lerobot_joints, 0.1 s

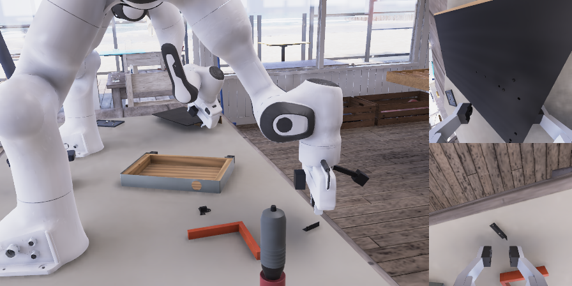R joints 0 33 -7 117 7 31 4, 650 -434 62, 0 0 -100, -27 -96 0, 24. L joints 32 36 -40 129 -26 37 -127, 532 515 51, -23 60 -77, 47 -62 -62, 77. Camera 260 -1189 486, 19 93 -31, 98 -21 -4
{"right_j1.pos": -0.1, "right_j2.pos": 32.6, "right_j3.pos": -6.9, "right_j4.pos": 116.7, "right_j5.pos": 6.8, "right_j6.pos": 31.1, "right_j7.pos": 3.8, "right_grip.pos": 30, "left_j1.pos": 32.4, "left_j2.pos": 36.5, "left_j3.pos": -39.8, "left_j4.pos": 129.5, "left_j5.pos": -26.2, "left_j6.pos": 36.6, "left_j7.pos": -127.3, "left_grip.pos": 97}

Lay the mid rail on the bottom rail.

{"right_j1.pos": -0.1, "right_j2.pos": 32.6, "right_j3.pos": -6.9, "right_j4.pos": 116.7, "right_j5.pos": 6.8, "right_j6.pos": 31.1, "right_j7.pos": 3.8, "right_grip.pos": 30, "left_j1.pos": 34.6, "left_j2.pos": 37.4, "left_j3.pos": -40.8, "left_j4.pos": 127.6, "left_j5.pos": -27.5, "left_j6.pos": 41.9, "left_j7.pos": -126.5, "left_grip.pos": 97}
